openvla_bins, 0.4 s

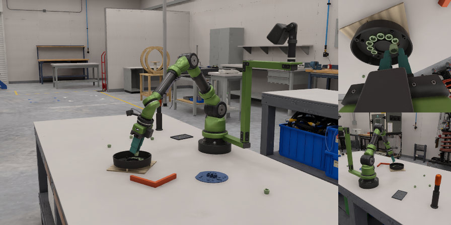R -146 157 1539, -34 89 31, -41 16 -90, 19. Camera 513, 0 -98 -17

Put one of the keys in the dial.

100 118 179 129 144 131 30
